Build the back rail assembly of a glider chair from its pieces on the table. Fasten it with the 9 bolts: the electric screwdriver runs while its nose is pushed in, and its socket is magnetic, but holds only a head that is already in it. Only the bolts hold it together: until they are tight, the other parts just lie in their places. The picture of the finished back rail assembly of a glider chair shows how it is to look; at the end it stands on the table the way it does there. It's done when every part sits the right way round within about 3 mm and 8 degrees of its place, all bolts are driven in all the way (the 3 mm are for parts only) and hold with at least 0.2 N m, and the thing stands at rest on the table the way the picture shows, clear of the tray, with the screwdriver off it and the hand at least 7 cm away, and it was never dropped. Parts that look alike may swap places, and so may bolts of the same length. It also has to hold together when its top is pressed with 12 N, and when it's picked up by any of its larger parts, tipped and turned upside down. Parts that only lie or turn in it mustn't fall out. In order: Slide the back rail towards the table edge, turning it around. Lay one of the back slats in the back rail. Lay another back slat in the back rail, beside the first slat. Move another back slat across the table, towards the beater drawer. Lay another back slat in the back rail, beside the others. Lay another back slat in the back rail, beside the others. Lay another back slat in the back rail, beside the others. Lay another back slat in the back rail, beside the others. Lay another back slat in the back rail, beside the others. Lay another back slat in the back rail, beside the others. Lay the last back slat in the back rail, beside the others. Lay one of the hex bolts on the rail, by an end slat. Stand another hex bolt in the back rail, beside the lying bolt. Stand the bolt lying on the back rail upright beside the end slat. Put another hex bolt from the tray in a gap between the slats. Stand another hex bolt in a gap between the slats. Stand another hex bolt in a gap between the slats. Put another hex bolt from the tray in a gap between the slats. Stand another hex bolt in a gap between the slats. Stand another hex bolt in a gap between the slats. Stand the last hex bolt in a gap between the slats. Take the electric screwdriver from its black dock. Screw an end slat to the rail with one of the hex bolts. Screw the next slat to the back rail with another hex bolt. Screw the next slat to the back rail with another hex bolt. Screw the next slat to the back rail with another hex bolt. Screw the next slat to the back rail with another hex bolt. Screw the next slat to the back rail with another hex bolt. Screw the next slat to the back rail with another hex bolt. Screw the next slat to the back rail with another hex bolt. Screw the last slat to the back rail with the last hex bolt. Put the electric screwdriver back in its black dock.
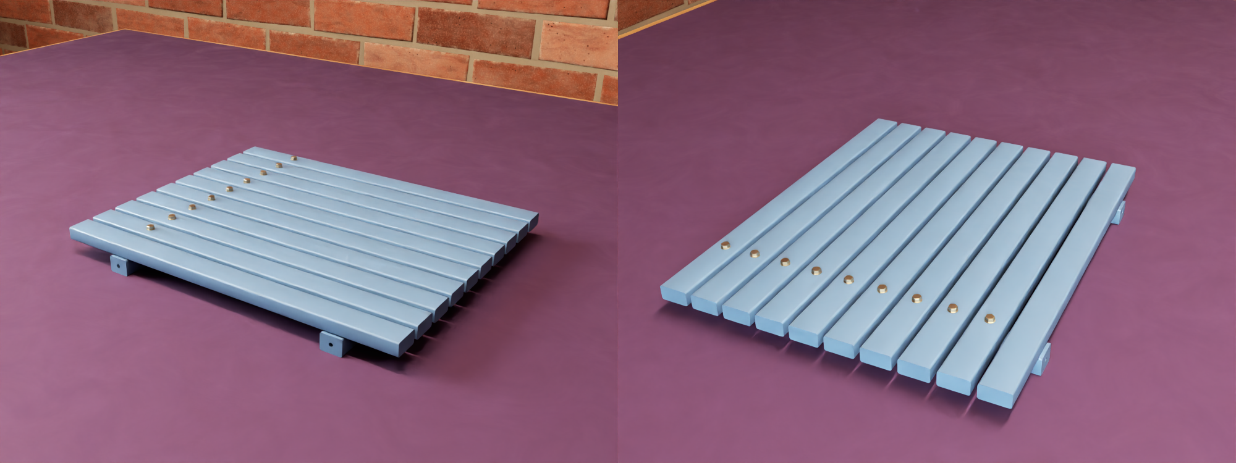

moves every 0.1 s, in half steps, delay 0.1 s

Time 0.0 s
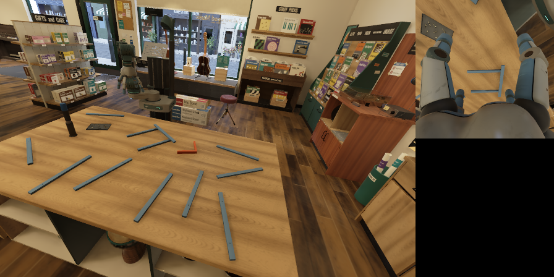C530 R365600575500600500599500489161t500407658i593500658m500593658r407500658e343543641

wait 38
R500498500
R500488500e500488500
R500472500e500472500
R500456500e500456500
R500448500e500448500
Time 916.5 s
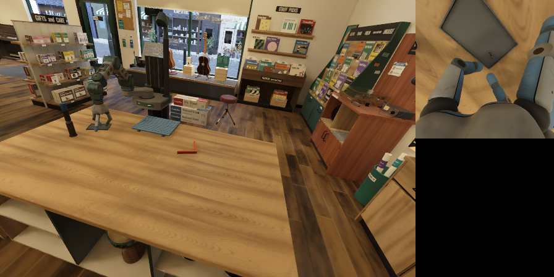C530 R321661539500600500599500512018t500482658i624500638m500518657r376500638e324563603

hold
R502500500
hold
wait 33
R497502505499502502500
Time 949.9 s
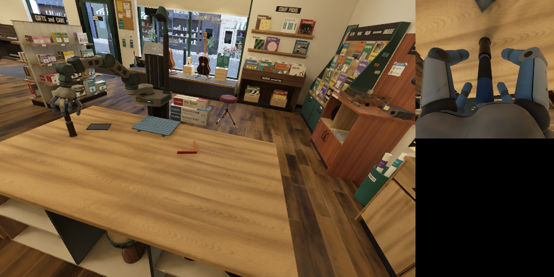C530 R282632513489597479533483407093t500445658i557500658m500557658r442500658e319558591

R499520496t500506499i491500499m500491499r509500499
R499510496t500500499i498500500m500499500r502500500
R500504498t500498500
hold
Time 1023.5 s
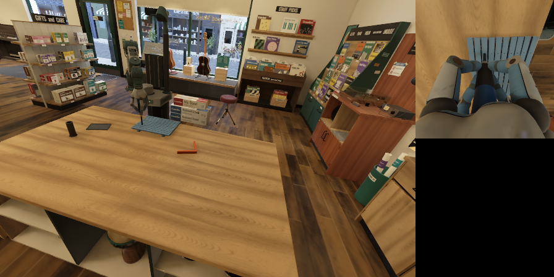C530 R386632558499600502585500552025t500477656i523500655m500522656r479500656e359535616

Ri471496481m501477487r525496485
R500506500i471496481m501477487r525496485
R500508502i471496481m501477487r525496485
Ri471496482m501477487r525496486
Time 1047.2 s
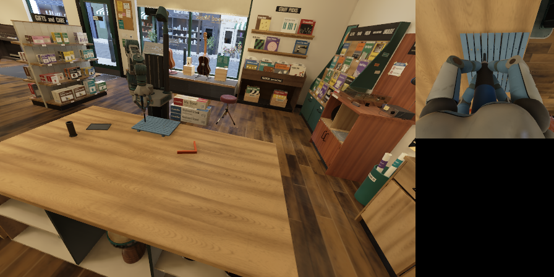C530 R390628564499600502585500552025t500477656i523500655m500522656r479500656e359533621

Ri472496483m498477487r527496484
Ri472496483m498477487r527496484
Ri472496483m498477487r527496484
Ri472496483m498477487r527496483
Ri472496483m498477487r527496483
Ri472496483m498477487r527496484
Ri472496483m498477487r527496484
Ri472496483m498477487r527496484
Ri472496483m498477487r527496484
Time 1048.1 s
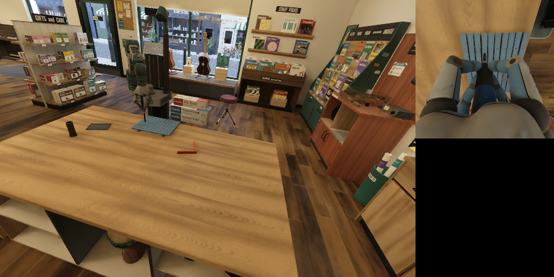C530 R390627564499600502585500552025t500477656i523500655m500522656r479500656e359533621

Ri472496483m498477487r527496484
Ri472496483m498477487r527496483
Ri472496483m498477487r527496483
Ri472496483m498477487r527496484
Ri472496483m498477487r527496484
Ri472496483m498477487r527496484
Ri472496483m498477487r527496484
Ri472496483m498477487r527496484
Ri472496483m498477487r527496483
R498498500i472496483m498477487r527496483
R490500502i472496483m498477487r527496484
R485500506i472496483m498477487r527496484
R485502506i472496483m498477487r527496484
R490502502i472496483m498477487r527496484
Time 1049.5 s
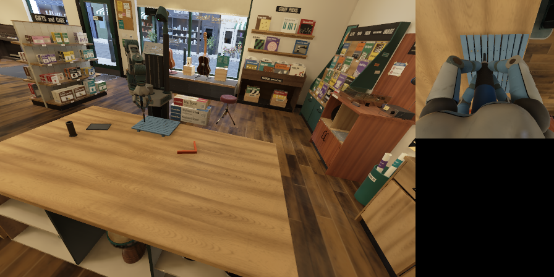C530 R388628565499600502585500552025t500477656i523500655m500522656r479500656e357533622

R496502501i472496483m498477487r527496484
R498502500i472496483m498477487r527496484
Ri472496483m498477487r527496483
R500500500i472496483m498477487r527496483
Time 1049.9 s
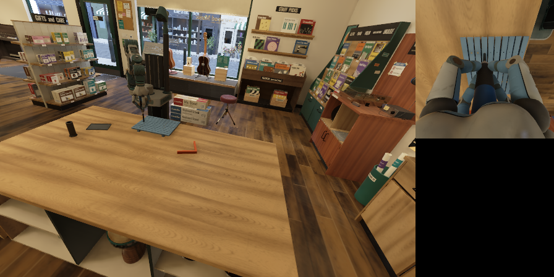C530 R387629565499600502585500552025t500477656i523500655m500522656r479500656e357533621

R500500500i472496483m498477487r527496484
R500502500i472496483m498477487r527496484
R500502500i472496483m498477487r527496484
R500502500i472496483m498477487r527496483
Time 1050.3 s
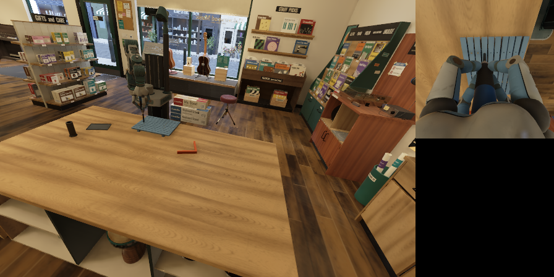C530 R387629565499600502585500552025t500477656i523500655m500522656r479500656e357533621

R500502500i472496483m498477487r527496483
R500502500i472496483m498477487r527496484
Ri472496483m498477487r527496484
Ri472496483m498477487r527496484
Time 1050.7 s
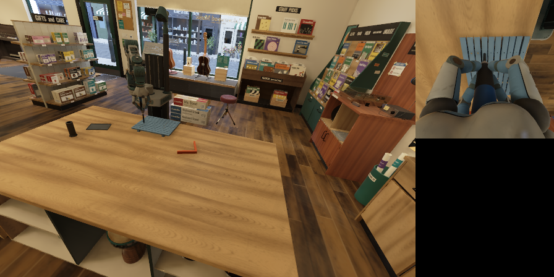C530 R387630565499600502585500552025t500477656i523500655m500522656r479500656e358533621

Ri472496483m498477487r527496484
Ri472496483m498477487r527496484
Ri472496483m498477487r527496483
Ri472496483m498477487r527496483
Ri472496483m498477487r527496484
Ri472496483m498477487r527496484
Ri472496483m498477487r527496484
Ri472496483m498477487r527496484
Ri472496483m498477487r527496484
Ri472496483m498477487r527496483
R500500500i472496483m498477487r527496483
R500502498i472496483m498477487r527496484
R500504498i472496483m498477487r527496484
R500504498i472496483m498477487r527496484
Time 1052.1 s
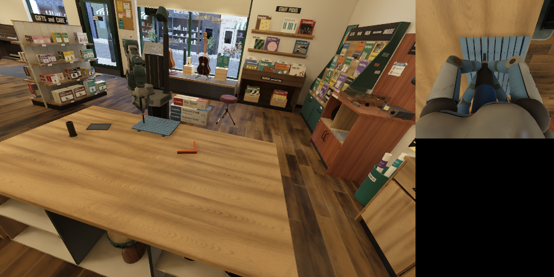C530 R387631564499600502585500552025t500477656i523500655m500522656r479500656e358533620

R500504500i472496483m498477487r527496484
R500502500i472496483m498477487r527496484
R500502500i472496483m498477487r527496484
R500504500i472496483m498477487r527496484
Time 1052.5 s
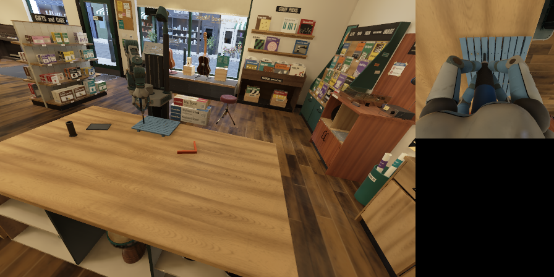C530 R387632564499600502585500552025t500477656i523500655m500522656r479500656e358534620

R500506500i472496483m498477487r527496484
R500506500i472496483m498477487r527496484
R500506500i472496483m498477487r527496484
Ri472496483m498477487r527496484
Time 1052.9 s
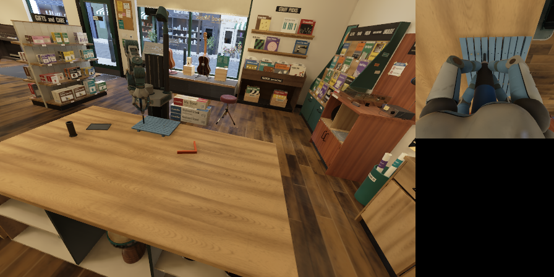C530 R387632564499600502585500552025t500477656i523500655m500522656r479500656e358534620

R500506500i472496483m498477487r527496484
R500506500i472496483m498477487r527496484
Ri472496483m498477487r527496484
R500506500i472496483m498477487r527496484
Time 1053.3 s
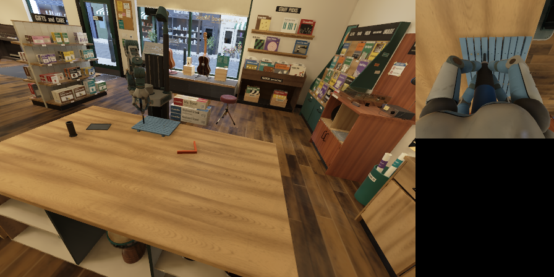C530 R387633564499600502585500552025t500477656i523500655m500522656r479500656e358534619

R500508500i472496483m498477487r527496484
Ri472496483m498477487r527496484
Ri472496483m498477487r527496484
Ri472496483m498477487r527496484
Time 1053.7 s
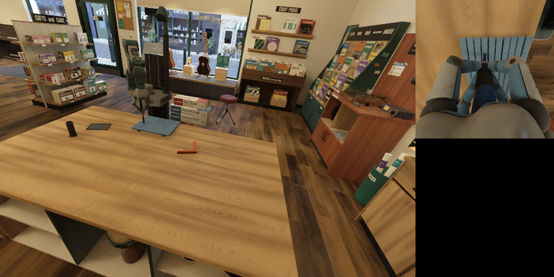C530 R387633564499600502585500552025t500477656i523500655m500522656r479500656e358534619

Ri472496483m498477487r527496484
R500508500i472496483m498477487r527496484
Ri472496483m498477487r527496484
Ri472496483m498477487r527496484
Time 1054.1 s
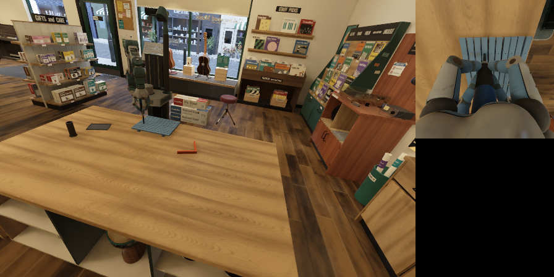C530 R387633564499600502585500552025t500477656i523500655m500522656r479500656e359534619

Ri472496483m498477487r527496484
Ri472496483m498477487r527496484
R500508500i472496483m498477487r527496484
Ri472496483m498477487r527496484
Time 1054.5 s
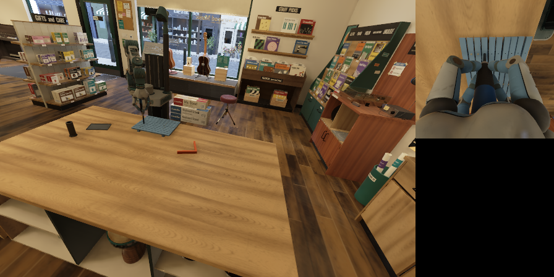C530 R387633564499600502585500552025t500477656i523500655m500522656r479500656e359534619

Ri472496483m498477487r527496484
Ri472496483m498477487r527496484
Ri472496483m498477487r527496484
Ri472496483m498477487r527496484
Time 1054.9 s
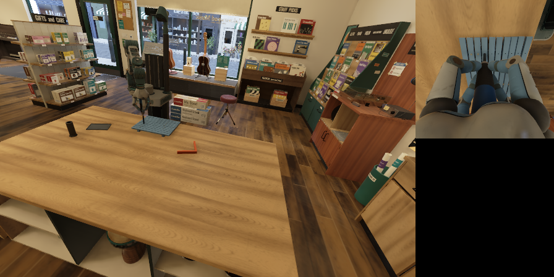C530 R387633564499600502585500552025t500477656i523500655m500522656r479500656e359534619

Ri472496483m498477487r527496484
Ri472496483m498477487r527496484
Ri472496483m498477487r527496484
Ri472496483m498477487r527496484
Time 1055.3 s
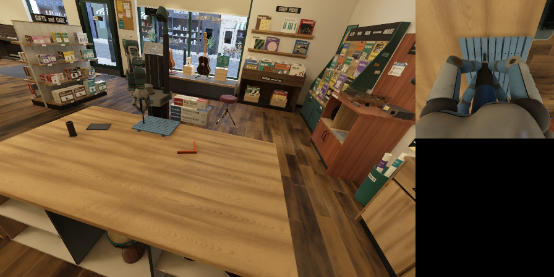C530 R387633564499600502585500552025t500477656i523500655m500522656r479500656e359534619

Ri472496483m498477487r527496484
Ri472496483m498477487r527496484
Ri472496483m498477487r527496484
Ri472496483m498477487r527496484
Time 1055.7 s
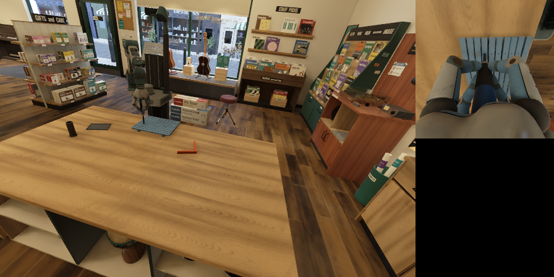C530 R387634564499600502585500552025t500477656i523500655m500522656r479500656e359534619

Ri472496483m498477487r527496484
R498506500i472496483m498477487r527496484
R498508500i472496483m498477487r527496484
Ri472496483m498477487r527496484
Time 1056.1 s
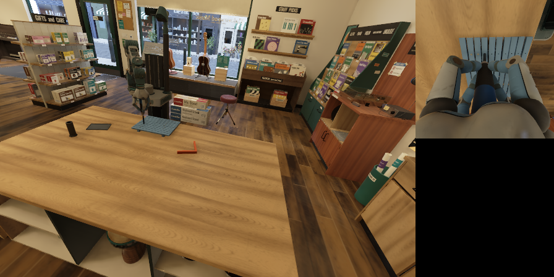C530 R387634564499600502585500552025t500477656i523500655m500522656r479500656e359534619

Ri472496483m498477487r527496484
Ri472496483m498477487r527496484
R500508500i472496483m498477487r527496484
Ri472496483m498477487r527496484
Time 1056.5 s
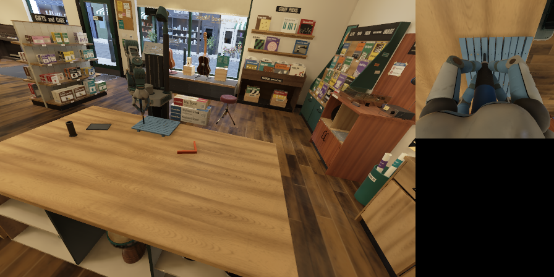C530 R387634564499600502585500552025t500477656i523500655m500522656r479500656e358534619

Ri472496483m498477487r527496484
Ri472496483m498477487r527496484
R498508500i472496483m498477487r527496484
Ri472496483m498477487r527496484
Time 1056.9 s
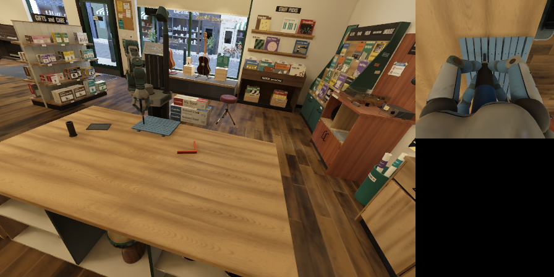C530 R387634564499600502585500552025t500477656i523500655m500522656r479500656e359534619

Ri472496483m498477487r527496484
R500508500i472496483m498477487r527496484
Ri472496483m498477487r527496484
Ri472496483m498477487r527496484
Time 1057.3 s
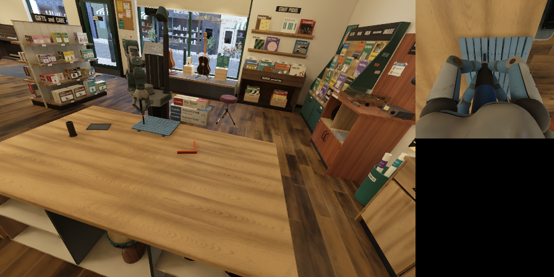C530 R387634564499600502585500552025t500477656i523500655m500522656r479500656e359534619

Ri472496483m498477487r527496484
R500508500i472496483m498477487r527496484
Ri472496483m498477487r527496484
Ri472496483m498477487r527496484
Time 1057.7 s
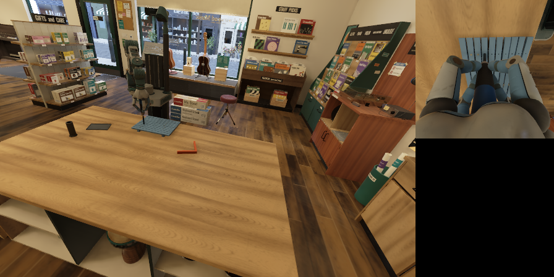C530 R387635564499600502585500552025t500477656i523500655m500522656r479500656e359534619

R498508500i472496483m498477487r527496484
Ri472496483m498477487r527496484
Ri472496483m498477487r527496484
R500508500i472496483m498477487r527496483
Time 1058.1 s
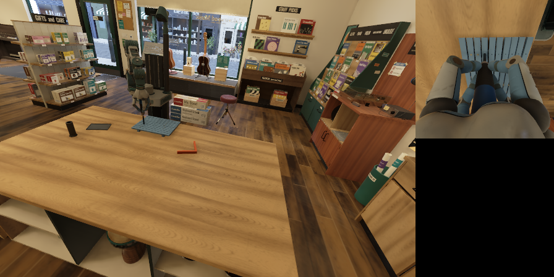C530 R387635564499600502585500553025t500477656i523500655m500522656r479500656e359534619

Ri472496483m498477487r527496483
Ri472496483m498477487r527496484
Ri472496483m498477487r527496484
Ri472496483m498477487r527496484
Ri472496483m498477487r527496484
Ri472496483m498477487r527496484
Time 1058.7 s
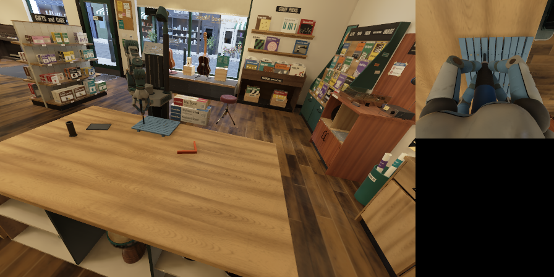C530 R387635564499600502585500552025t500477656i523500655m500522656r479500656e359534619

R498510500i472496483m498477487r527496484
Ri472496483m498477487r527496484
R500508500i472496483m498477487r527496484
Ri472496483m498477487r527496484
Ri472496483m498477487r527496484
Ri472496483m498477487r527496484
Ri472496483m498477487r527496484
Ri472496483m498477487r527496484
Ri472496483m498477487r527496484
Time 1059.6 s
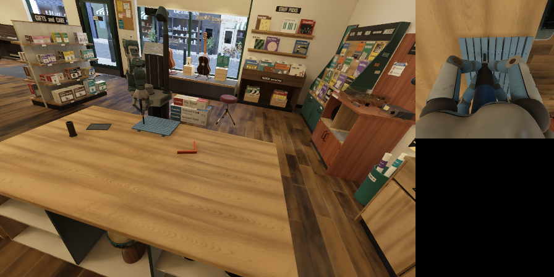C530 R387635564499600502585500552025t500477656i523500655m500522656r479500656e359534619

Ri472496483m498477487r527496484
Ri472496483m498477487r527496484
Ri472496483m498477487r527496484
Ri472496483m498477487r527496484
Ri472496483m498477487r527496484
Ri472496483m498477487r527496484
R498504500i472496483m498477487r527496484
R498500500i472496483m498477487r527496484
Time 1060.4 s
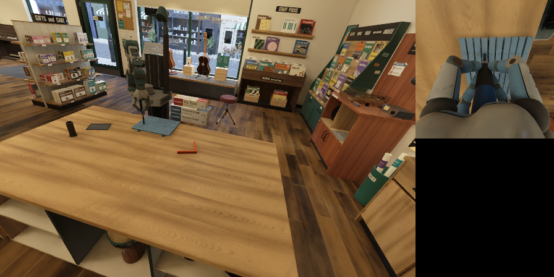C530 R387635564499600502585500552025t500477656i523500655m500522656r479500656e359534619

R498496500i472496483m498477487r527496484
R498494500i472496483m498477487r527496484
R498492500i472496483m498477487r527496484
R500490500i472496483m498477487r527496483
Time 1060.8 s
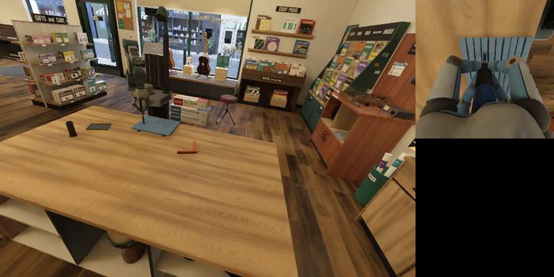C530 R387634564499600502585500552025t500477656i523500655m500522656r479500656e358534619

R500486500i472496483m498477487r527496483
R500488500i472496483m498477487r527496483
Ri472496483m498477487r527496484
Ri472496483m498477487r527496483
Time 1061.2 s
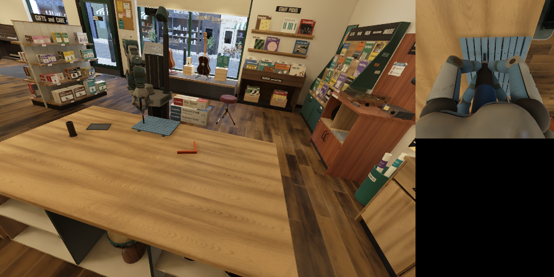C530 R387632564499600502585500552025t500477656i523500655m500522656r479500656e358533620

R500498500i472496483m498477487r527496483
Ri472496483m498477487r527496483
Ri472496483m498477487r527496483
Ri472496483m498477487r527496483
Ri472496483m498477487r527496483
Ri472496483m498477487r527496483
Ri472496483m498477487r527496483
Ri472496483m498477487r527496483
Ri472496483m498477487r527496483
Ri472496483m498477487r527496483
Ri472496483m498477487r527496483
Ri472496483m498477487r527496483
R515498496i472496483m498477487r527496483
R535496491i472496483m498477487r527496483
R562496486i472496483m498477487r527496483
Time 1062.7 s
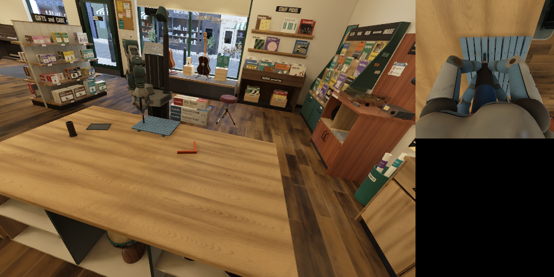C530 R389631563499600502585500552025t500477656i523500655m500522656r479500656e360534619

R586498482i472496483m498477487r527496483
R597498477i472496483m498477487r527496483
R601496476i472496483m498477487r527496483
R601494476i472496483m498477487r527496483
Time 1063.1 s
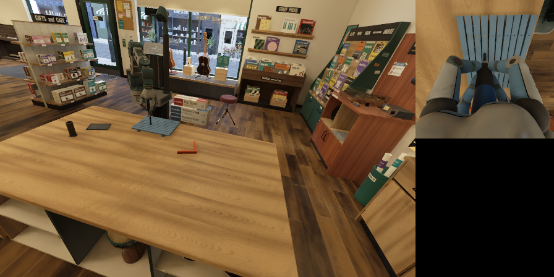C530 R407631559499600502585500552025t500477656i523500655m500522656r479500656e373537612

R600496479i472496483m498477487r527496483
R582498483i472496483m498477487r527496483
R557498489i472496483m498477487r527496483
R530498494i472496483m498477487r527496483
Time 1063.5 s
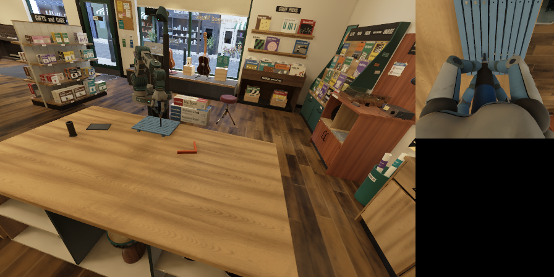C530 R425631555498600502585500552025t500477656i523500655m500522656r479500656e383541607

Ri472496483m498477487r527496483
Ri472496483m498477487r527496483
Ri472496483m498477487r527496483
Ri472496483m498477487r527496483
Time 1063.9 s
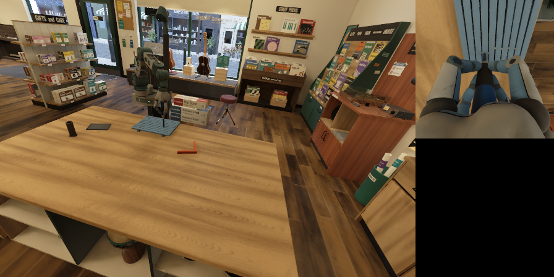C530 R429631554499600502585500552025t500477656i523500655m500522656r479500656e386542606

Ri472496483m498477487r527496483
Ri472497483m498477487r527496483
Ri472497483m498477487r527496483
Ri472497483m497477487r527496483
Ri472497483m497477487r527496483
Ri472497483m497477487r527496483
Ri472497483m497477487r527496483
Ri472497483m497477487r527496483
Ri472497483m497477487r527496483
Ri472497483m497477487r527496483
Ri472497483m497477487r527496483
Ri472497483m497477487r527496483
Ri472497483m497477487r527496483
Ri472497483m497477487r527496483
Ri472497483m497477487r527496483
Ri472497483m497477487r527496483
Ri472497483m497477487r527496483
Ri472497483m497477487r527496483
Ri472497483m497477487r527496483
Ri472497483m497477487r527496483
Ri472497483m497477487r527496483
Ri472497483m497477487r527496483
Ri472497483m497477487r527496483
Ri472497483m497477487r527496483
Ri472497483m497477487r527496483
R499498496i472497483m497477487r527496483
R496498491i472497483m497477487r527496483
R493500487i472497483m497477487r527496483
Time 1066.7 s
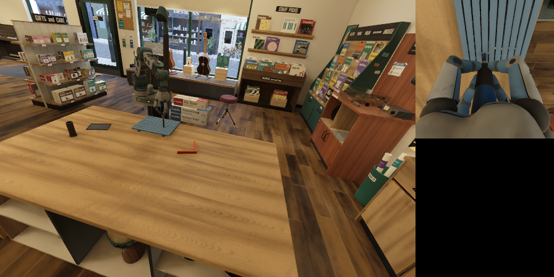C530 R429631554499600502585500552025t500477656i523500655m500522656r479500656e386542606

R493502489i472497483m497477487r527496483
R497502495i472497483m497477487r527496483
R498502499i472497483m497477487r527496483
R498504500i472497483m497477487r527496483
